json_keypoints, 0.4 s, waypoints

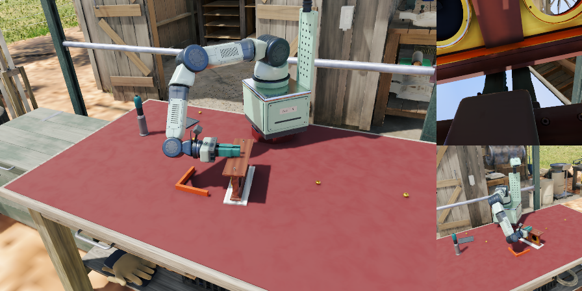R 282 304 147, -91 41 -4, -41 -91 0, 12. Camera 602 1271 760, -22 -84 -50, -95 29 -7
{"arm": {"points": [391.5, 255.1, 152.0, 288.7, 318.8, 146.7, 275.6, 289.5, 146.6]}}

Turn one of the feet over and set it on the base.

{"arm": {"points": [380.6, 269.9, 199.7, 276.4, 331.3, 189.6, 263.0, 297.9, 189.3]}}
